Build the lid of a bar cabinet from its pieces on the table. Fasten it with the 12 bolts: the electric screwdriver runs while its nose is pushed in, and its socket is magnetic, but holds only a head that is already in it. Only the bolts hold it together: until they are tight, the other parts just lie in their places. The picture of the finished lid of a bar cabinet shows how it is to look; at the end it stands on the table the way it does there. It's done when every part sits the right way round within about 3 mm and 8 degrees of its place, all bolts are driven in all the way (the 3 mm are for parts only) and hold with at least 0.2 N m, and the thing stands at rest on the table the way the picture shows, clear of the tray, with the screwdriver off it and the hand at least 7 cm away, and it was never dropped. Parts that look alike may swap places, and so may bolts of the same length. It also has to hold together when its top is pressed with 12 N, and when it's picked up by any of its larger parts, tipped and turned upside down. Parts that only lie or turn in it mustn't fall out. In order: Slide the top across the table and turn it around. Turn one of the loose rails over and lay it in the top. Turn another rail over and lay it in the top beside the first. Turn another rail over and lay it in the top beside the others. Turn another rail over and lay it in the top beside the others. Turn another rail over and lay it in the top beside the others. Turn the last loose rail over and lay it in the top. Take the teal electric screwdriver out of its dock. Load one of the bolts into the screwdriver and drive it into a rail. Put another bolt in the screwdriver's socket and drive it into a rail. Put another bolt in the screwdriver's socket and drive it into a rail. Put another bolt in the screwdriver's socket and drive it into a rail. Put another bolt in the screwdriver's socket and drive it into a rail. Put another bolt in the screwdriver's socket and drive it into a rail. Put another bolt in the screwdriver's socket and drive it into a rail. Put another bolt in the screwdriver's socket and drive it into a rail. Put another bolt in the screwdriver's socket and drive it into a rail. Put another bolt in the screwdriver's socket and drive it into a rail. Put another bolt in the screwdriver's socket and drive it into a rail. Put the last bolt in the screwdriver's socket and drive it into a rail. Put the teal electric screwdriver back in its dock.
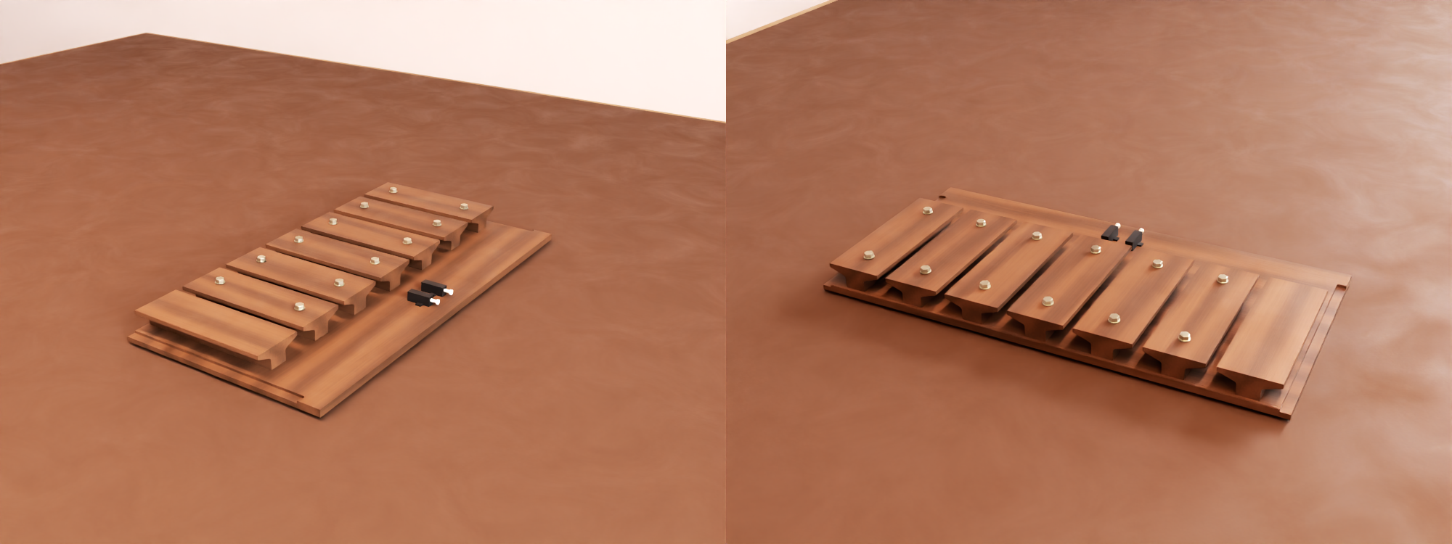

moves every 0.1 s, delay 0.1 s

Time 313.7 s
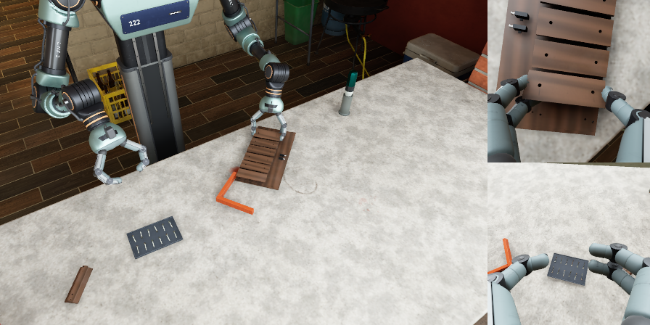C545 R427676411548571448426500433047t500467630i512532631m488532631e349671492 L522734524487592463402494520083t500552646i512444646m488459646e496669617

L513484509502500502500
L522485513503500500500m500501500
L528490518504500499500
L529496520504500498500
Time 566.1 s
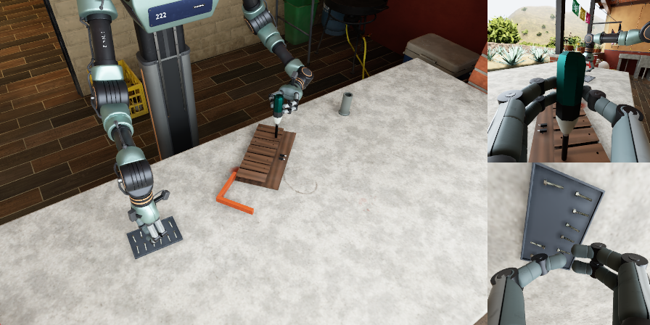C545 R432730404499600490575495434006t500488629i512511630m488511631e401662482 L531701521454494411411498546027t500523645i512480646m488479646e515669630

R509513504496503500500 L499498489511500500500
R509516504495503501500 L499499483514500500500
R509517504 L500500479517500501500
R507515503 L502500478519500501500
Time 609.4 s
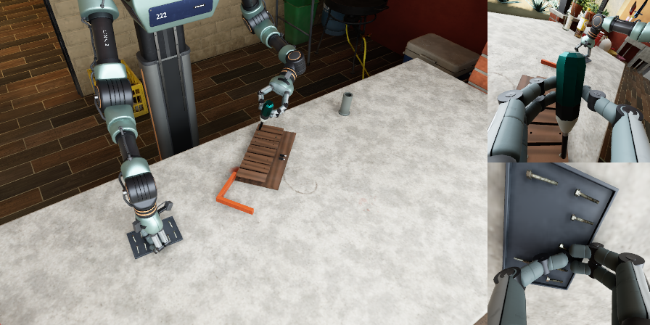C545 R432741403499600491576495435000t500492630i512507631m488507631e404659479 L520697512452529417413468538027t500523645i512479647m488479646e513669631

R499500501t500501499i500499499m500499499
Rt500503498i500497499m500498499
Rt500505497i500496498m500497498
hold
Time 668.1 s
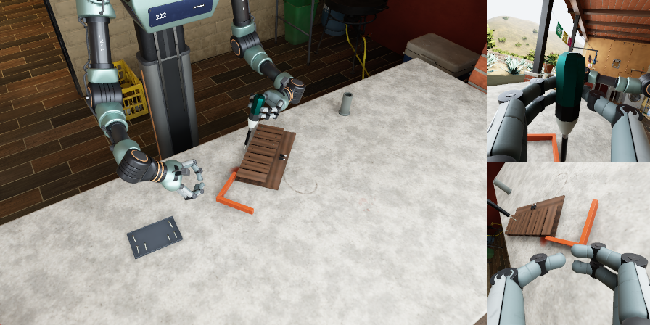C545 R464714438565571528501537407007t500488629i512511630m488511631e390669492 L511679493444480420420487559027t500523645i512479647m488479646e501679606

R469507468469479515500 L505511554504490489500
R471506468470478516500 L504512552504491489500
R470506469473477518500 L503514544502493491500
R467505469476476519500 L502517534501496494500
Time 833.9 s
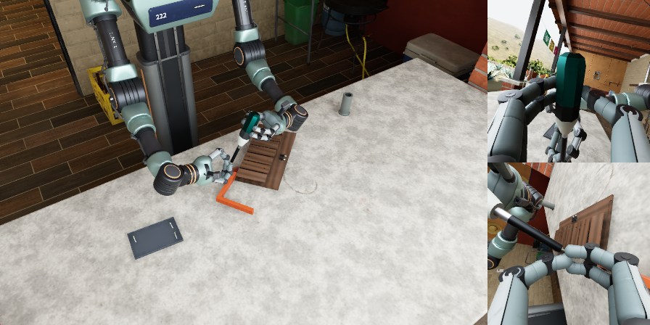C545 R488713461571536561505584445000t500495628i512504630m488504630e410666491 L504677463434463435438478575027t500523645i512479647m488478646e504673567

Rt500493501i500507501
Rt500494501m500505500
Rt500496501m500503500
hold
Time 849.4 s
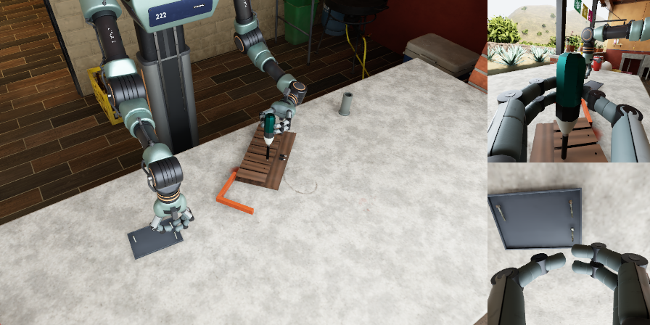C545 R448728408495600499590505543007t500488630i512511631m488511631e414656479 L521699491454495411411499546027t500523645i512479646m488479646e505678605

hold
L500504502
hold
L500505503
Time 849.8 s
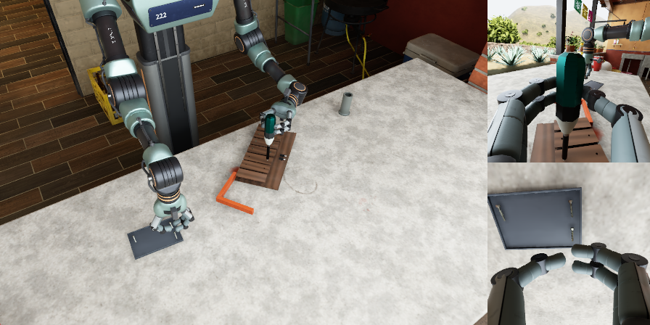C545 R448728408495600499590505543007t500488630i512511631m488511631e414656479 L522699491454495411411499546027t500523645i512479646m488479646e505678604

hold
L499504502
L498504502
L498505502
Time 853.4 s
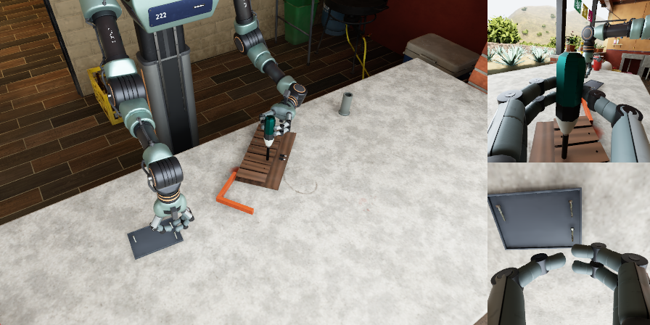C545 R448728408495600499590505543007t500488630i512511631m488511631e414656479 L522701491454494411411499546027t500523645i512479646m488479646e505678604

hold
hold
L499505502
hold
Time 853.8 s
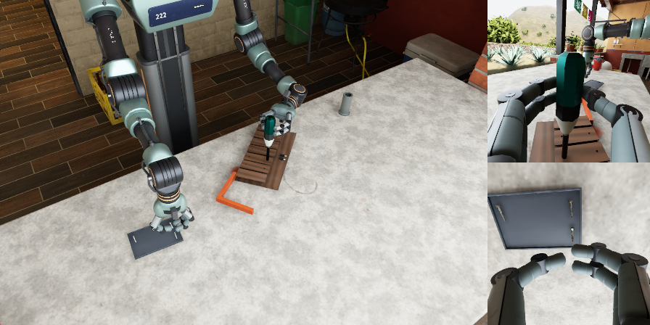C545 R448728408495600499590505543007t500488630i512511631m488511631e414656479 L522701491454494411411499546027t500523645i512479646m488479646e505678604

hold
L500505502
hold
hold
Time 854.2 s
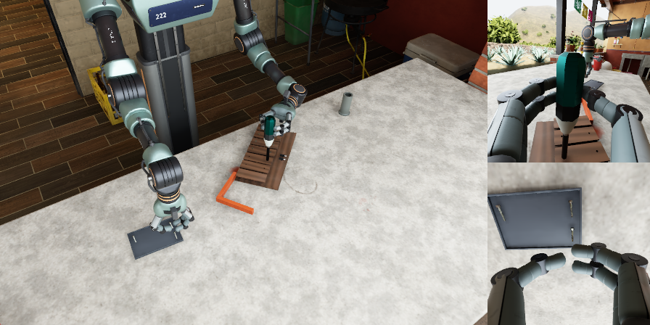C545 R448728408495600499590505543007t500488630i512511631m488511631e414656479 L522701491454494411411499546027t500524646i512480646m488480645e505678604

L499505502t500471487i500521493m500519494
Lt500470486m500517495
Li500521492m500519493
Lt500473488i500523491m500521492
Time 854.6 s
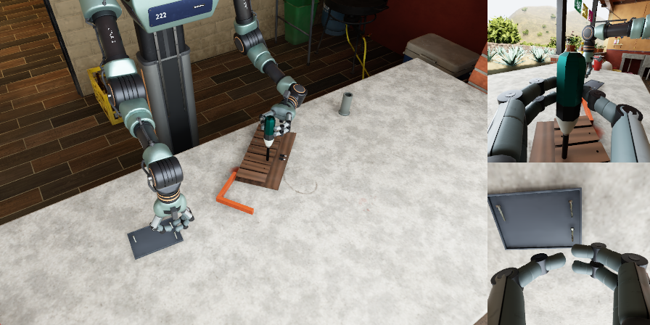C545 R448728408495600499590505543007t500488630i512511631m488511631e414656479 L522701491454494411411499546027t500523645i512479647m488478646e505678604

hold
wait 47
Rt500499500i500501500m500501500
R499500501t500493500i500507500m500507500
R497501501t500496500i500504500m500504500
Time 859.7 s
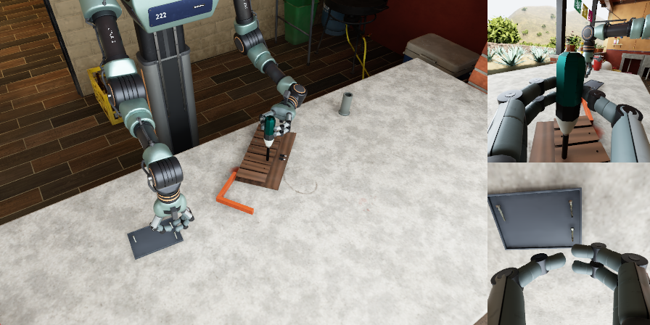C545 R448728408495600499590505543007t500488630i512511631m488511631e414656479 L522701490454494411411499546027t500523645i512479647m488478646e505678604

R494503500t500492500i500508500m500508500
R491504500500500499500t500487500i500514500m500514500
R488508501t500482503i500521507m500521507
R486512501500499499500t500482508i500519509m500519509
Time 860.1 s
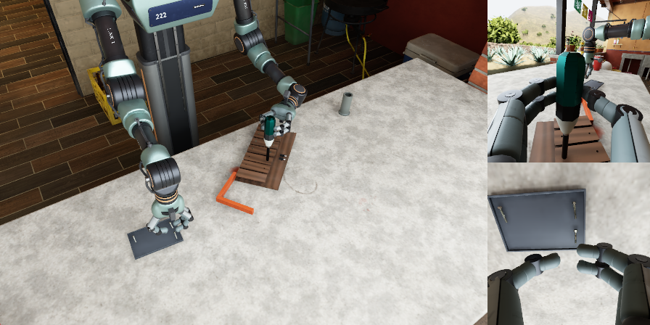C545 R446729408495600499590505543024t500479630i512520631m488520631e413657479 L522701490454494411411499546027t500523645i512479647m488478646e505678604

R487514501t500487509i500513508m500513508
R492513500t500493506
R496510501
R499506500
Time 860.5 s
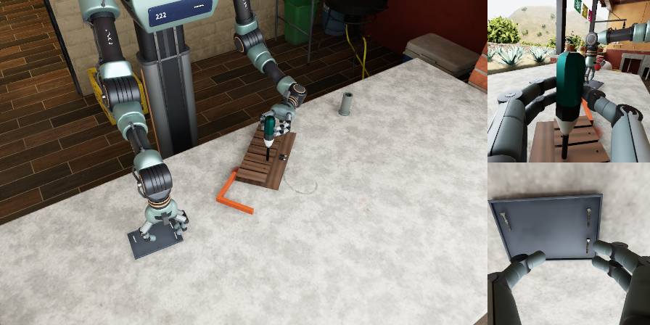C545 R441735408496600499590504544061t500461638i512539640m488539640e410658479 L522701490454494411411499546027t500523645i512479647m488478646e505678604

R501504500
R502503500
R499503501500503500500
R496502501500508500500
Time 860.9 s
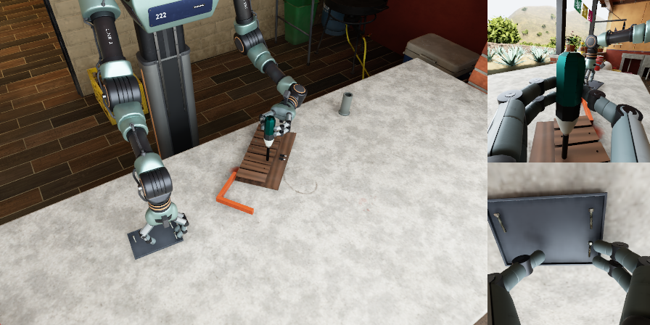C545 R441737408496600499590504543062t500460639i512539640m488539640e411657479 L522701490454494411411499546027t500523645i512479647m488478646e505678604

R493501502500511500500
R493500503500513500500
R493499503500514500500
R493499503499514500500
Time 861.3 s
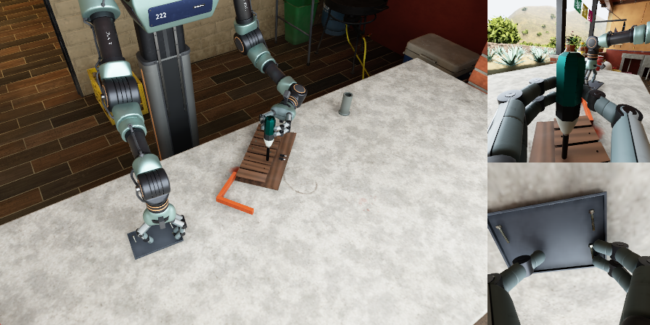C545 R439738409496600499596504528062t500460639i512539640m488539640e409658479 L522701490454494411411499546027t500523645i512479647m488478646e505678604

R495497503500511500500
R498494502500507500500t500500499i500499499m500499499
R500492501t500504494i500495493m500495493
R500495502500501500500t500505493i500494492m500494492
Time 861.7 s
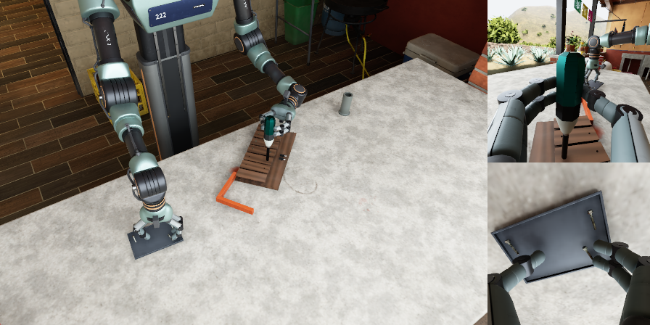C545 R437737409496600499599504515061t500460639i512539640m488538640e407660481 L522701490454494411411499546027t500523645i512479647m488478646e505678604

R501494501499504500500t500511492i500488492m500489492
R501492501498508499500i500489496m500489496
R502490501497516498500t500507497i500489498m500489498
R504489500495525498500i500488499m500488499
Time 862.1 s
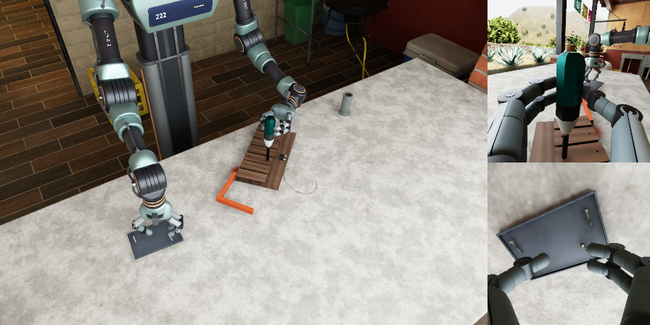C545 R437734410497600498600503507039t500471630i512526631m488527631e405662482 L522701490454494411411499546027t500523645i512479647m488478646e505678603

R508490500493531497500t500503500i500488500m500488500
R511492499493532496500t500504500i500489500m500489500
R511495500494528496500t500510500i500495500m500495500
R510496500495523496500t500512500i500496500m500496500
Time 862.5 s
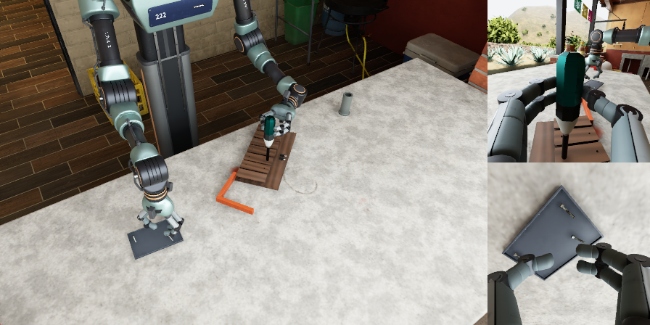C545 R441731409499599490594497465022t500475629i512514631m488514631e406664486 L522701491454494411411499546027t500523645i512479647m488478646e505678603

R508498500497516497500t500511500
R506499500498509499500t500499499i500497499m500497499
R504499500499504499500t500503496i500493496m500493496
Rt500508493i500490494m500490494
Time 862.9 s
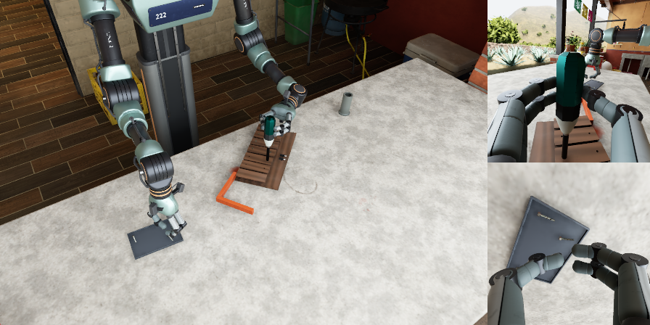C545 R444730409500599486584493447010t500484629i512511630m488511631e407665487 L522701490454494411411499546027t500523645i512479647m488478646e505678603

R499499500
Rt500506498i500496498m500496498
Rt500497506i500507505m500507505
Rt500496506m500508505
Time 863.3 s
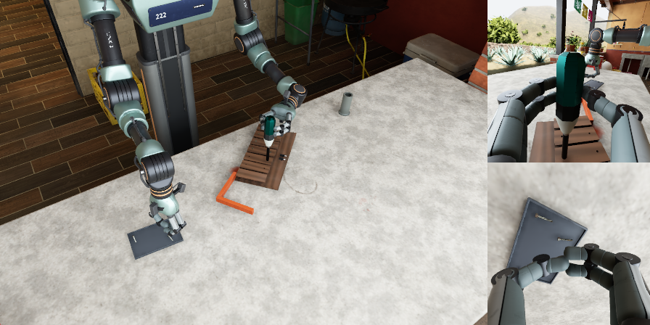C545 R444730408500599486584492447000t500492624i512503626m488503626e407665487 L522701490454494411411499546027t500523645i512479647m488478646e505678603

Ri500507504
hold
hold
Ri500501500
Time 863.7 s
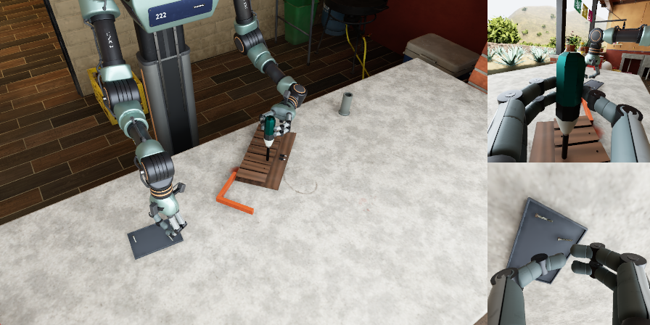C545 R444730408500599486584492447006t500488629i512511631m488510630e407665487 L522701490454494411411499546027t500523645i512479647m488478646e505678603

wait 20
L500504502
R500501500499497500500 L500501502
R500504500498492500500 L500498501502500500500m500521492
R500508500497484499500 L499497497505500500500
R500511499496478499500 L499497491509500500500
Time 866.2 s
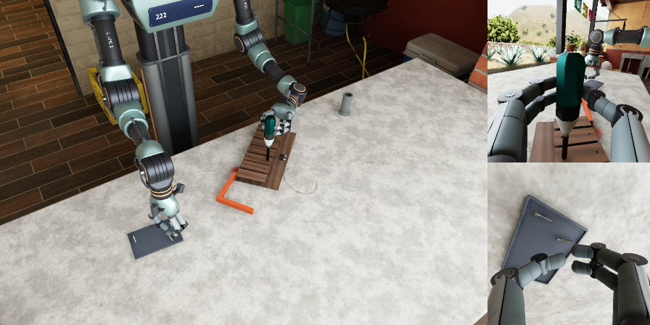C545 R444732408503599484590491457006t500488629i512511631m488511630e406666488 L522700490454497411411498546027t500523645i512479647m488478646e505678604

R500514498495475499500 L500498484513500500500
R501515498495479499500 L501498479516500501500
R500514498497488499500 L501499477518500501500
R500511498 L501501477519500501500
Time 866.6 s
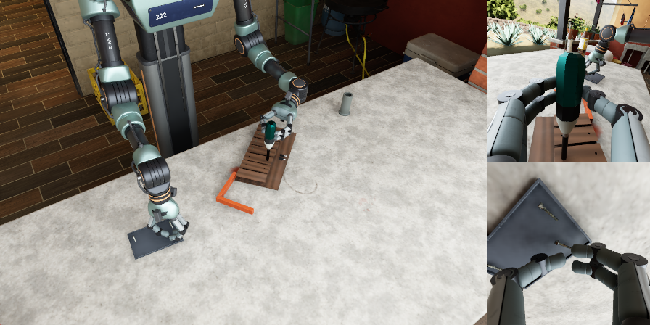C545 R445738407509597479598488484006t500488629i512511631m488511630e404667489 L522700482454516413411487544027t500523645i512479647m488478646e505679598

R500506499 L502502478518499501500
R500503501 L502502483514499501500
L500499491509500500500
L499495497
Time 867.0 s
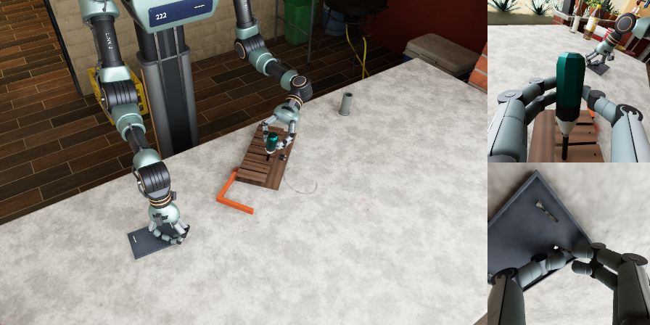C545 R445740406509597479598488485006t500488629i512511631m488511630e404666489 L523702475454532417411478540027t500523645i512479647m488478646e505678591

L499491500
L499489502
L499487502500500500500
L499488502
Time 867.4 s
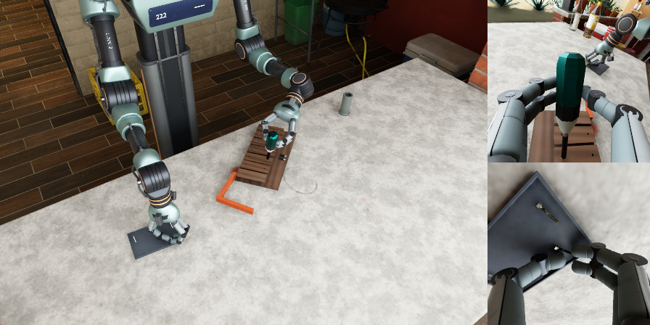C545 R445740407509597479598488485006t500488629i512511631m488511630e404666489 L522699475454534418411477540027t500523645i512479647m488478646e506678589

hold
hold
R500499501
hold
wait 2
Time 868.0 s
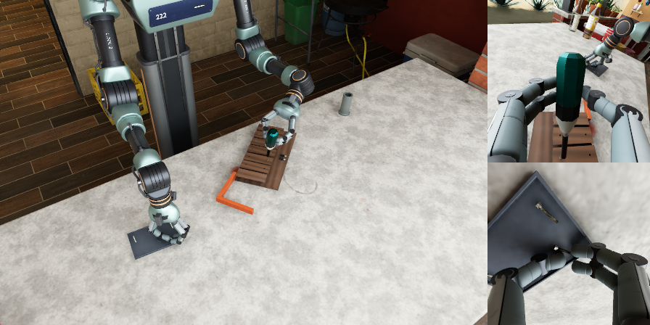C545 R445740407509597479598487485006t500488629i512511631m488511630e404666489 L522697475454534418411477540027t500523645i512479647m488478646e506678589

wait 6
R499499501
R498500501
hold
R498500501
R499500501
R499501501
hold
Rt500501500m500499500
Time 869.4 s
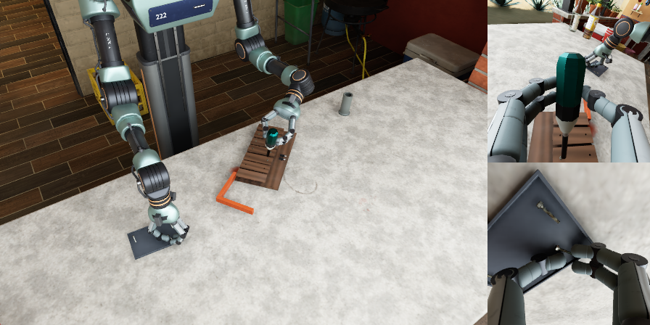C545 R445741407509597479598487485006t500488629i512511630m488511630e404666489 L522697475454534418411477540027t500523645i512479647m488478646e506678589

Rt500505500i500495500m500495500
hold
Rm500495500
Rt500503500i500496501
Rt500501499i500499500m500499499
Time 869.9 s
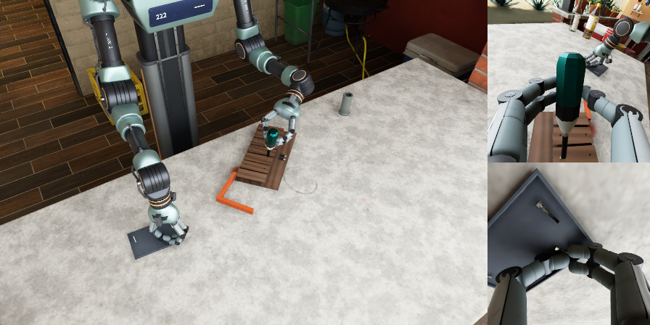C545 R445741406509597479598487485000t500493629i512507630m488506631e404666488 L522697475454534418411477540027t500523645i512479647m488478646e506678589

Rt500503498i500498499m500498498
R499501502t500504498i500497499m500496498
Rt500502499i500499500m500498499
hold
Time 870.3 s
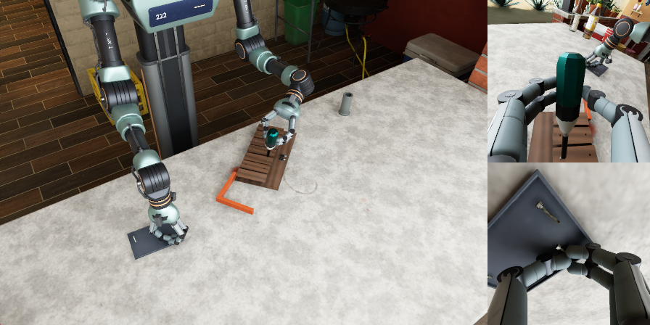C545 R445741406509597479598487485000t500495628i512505629m488504629e404666488 L522697475454534418411477540027t500523645i512479647m488478646e506678589

hold
hold
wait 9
R499497502 L499497501
R499492502 L499496501
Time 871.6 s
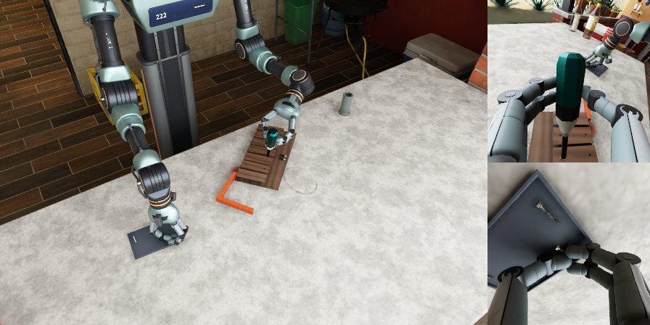C545 R445741407509597479598487485000t500495628i512505629m488504629e404666489 L522697475454534418411477540027t500523645i512479647m488478646e506678589

R503483505501503498500 L499494501
R508475510502508494500i500499500 L499492501
R513474520506517487500 L499489500498501502500
R518477529511526480500 L497486498496501503500
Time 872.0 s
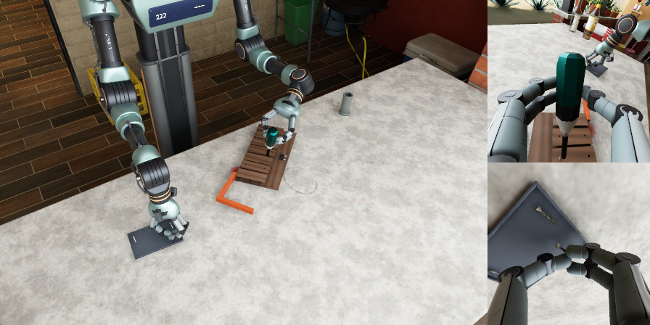C545 R447734409513597481596483477000t500495628i512505630m488504629e401669492 L522695475454534418411477540027t500523645i512479647m488478646e506678589

R521481533515532477500m500498500 L496483497494502504500
R523484533518534476500 L494481496492503505500
R521487529521532477500 L494482496491505507500
R519489528524532478500 L495482495490505508500
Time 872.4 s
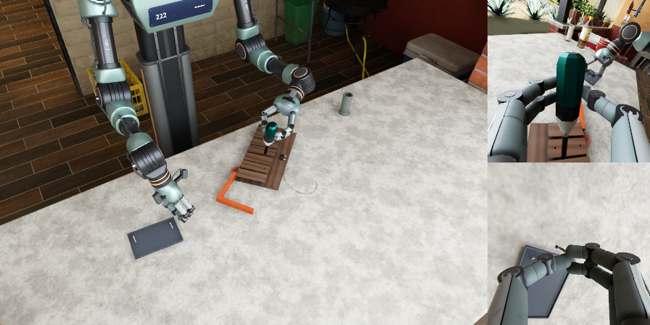C545 R455727421534593489572467439000t500495628i512505630m488504630e396672497 L521689473450525417414476545027t500523645i512479647m488478646e506678588

R518490527527531479500 L495482495488505509500
R518491528529530480500 L494483495487506509500
R519490528531529481500 L494483495487506509500
R519490529533527483500 L494482494488506509500
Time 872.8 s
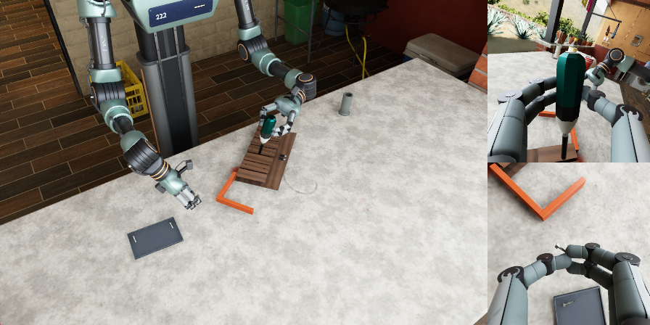C545 R465723434561579502522485403000t500495628i512505630m488504630e389674503 L518681470441502420422474557027t500523645i512479647m488478646e509677583

R519490528535524484500t500502499 L493482494488505509500
R519492528537522485500 L493482494488505509500
R521492529538520487500i500498499m500498499 L492483493488505509500
R525491533538518488500t500503499 L492481492488506509500
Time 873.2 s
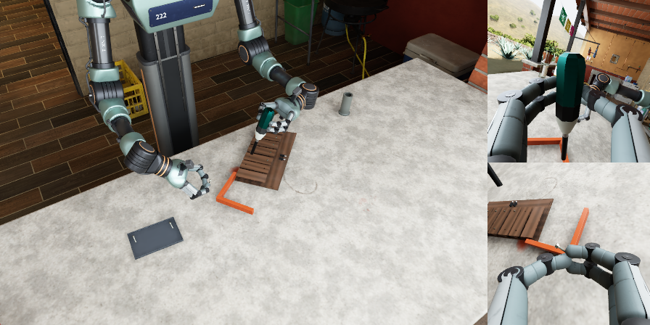C545 R473719446579560513489535407000t500495628i512505630m488504630e388676507 L515674468436480426430475567027t500523645i512479647m488478646e509675576

R527493531532514490500t500503498m500497498 L490483492490505508500
R527497527525509493500i500497499 L488485492491504506500
R522500518515505496500t500503498 L488493493494502504500
R514502509 L489501495497501502500
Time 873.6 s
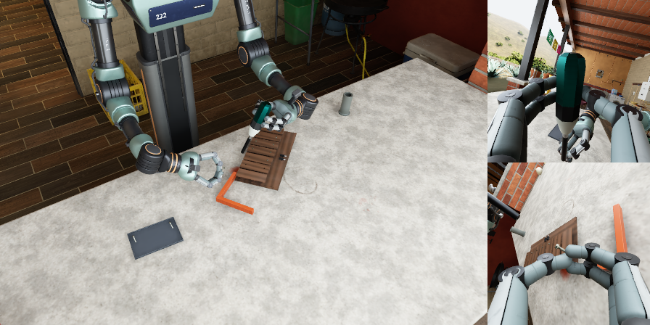C545 R485717457589542520481572433000t500495628i512504630m488503630e393678513 L511667464434463434437478575027t500523645i512479647m488478646e507673568

R506503504 L492506498
L494507499
L497505500
L498503501
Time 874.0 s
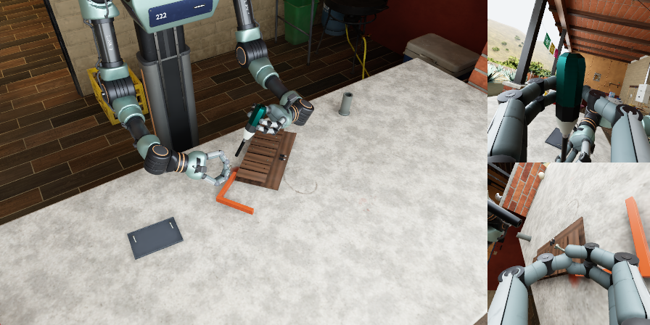C545 R487718459589541520481573434000t500495628i512504630m488503630e395678514 L508670463435462435438478575027t500523645i512479647m488478646e506673567

L499501502
hold
hold
L499498501
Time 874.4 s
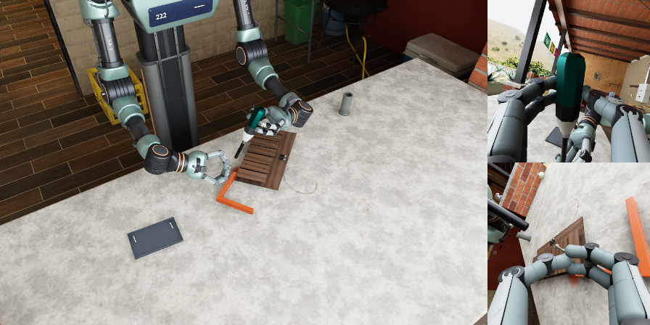C545 R487718459589541520481573434000t500495628i512504630m488503630e395678514 L508671463434462435438478575027t500523645i512479647m488478646e506673566

hold
hold
hold
hold
hold
hold
hold
hold
hold
hold
hold
hold
hold
Li500524490
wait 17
R500499501501498500500 L499499501
R500499500503494500500 L498501501
R501498499503492500500 L496505501
L494509499
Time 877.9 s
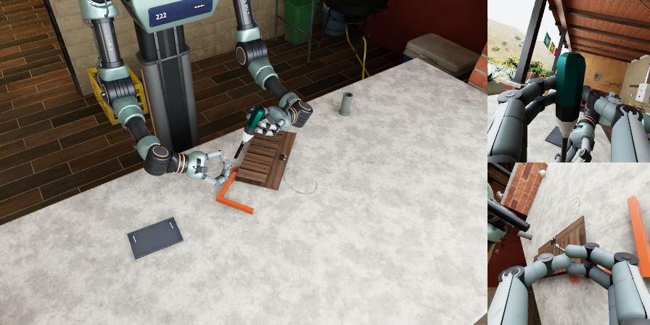C545 R488718459588541524483574435000t500495628i512504630m488503630e396677512 L508672463434462435438478575027t500523645i512479647m488478646e506672566

R499499501501498501500 L493511499
L495508500
L497505501
hold
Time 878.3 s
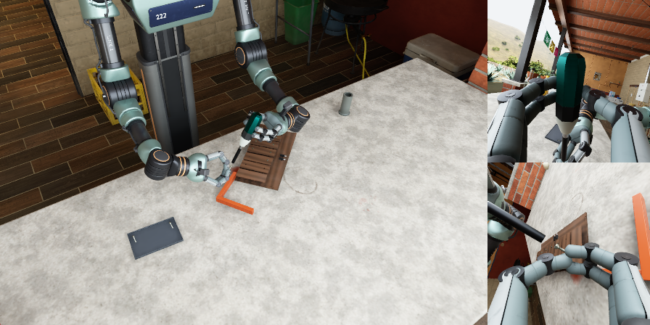C545 R488718459587541529486576436000t500495628i512504630m488503630e397676509 L506677462435462435438478575027t500523645i512479647m488478646e506672565

L499499501
hold
R500499501
hold
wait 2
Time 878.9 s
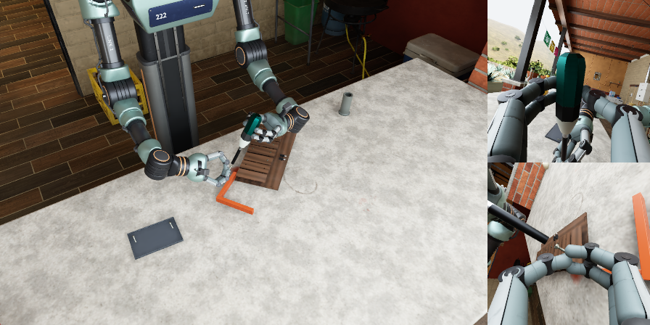C545 R488718459587541529486575436000t500495628i512504630m488503630e397676508 L505677462434462435438478575027t500523645i512479647m488478646e506672565

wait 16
R501498501
R502496501
R503494501
R501494502
R500495502
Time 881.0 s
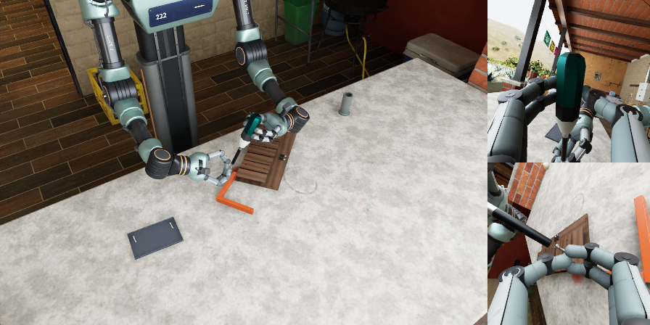C545 R489717459587541529486575436000t500495628i512504630m488503630e398676509 L505677462434462435438478575027t500523645i512479647m488478646e506672565

R500497502
R500497501
hold
R500497501
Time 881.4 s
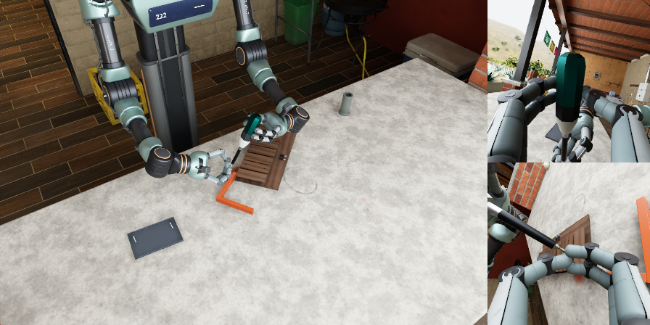C545 R489716459587541529486575436000t500495628i512504630m488503630e398676509 L505677462434462435438478575027t500523645i512479647m488478646e506672565

R500497502
R500497502
R500497502
R500497501
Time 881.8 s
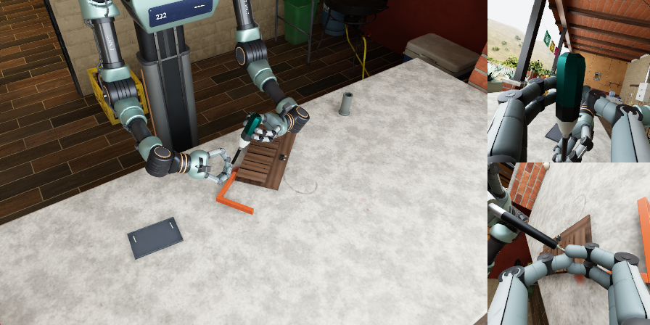C545 R489715459587541529486575436000t500495628i512504630m488503630e398676509 L505677462434462435438478575027t500523645i512479647m488478646e506672565

R500497501
R501497501
hold
hold
hold
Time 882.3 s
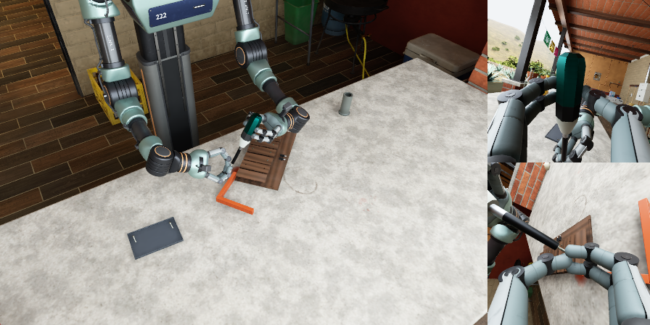C545 R489714459587541529486575436000t500495628i512504630m488503630e398676509 L505677462435462435438478575027t500523645i512479647m488478646e506672565

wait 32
Ri500498499
Rt500499500i500501500m500501500
Rt500495501i500505501m500505501
Rt500493501i500507501m500507501
Rt500494501
R499500501m500504500
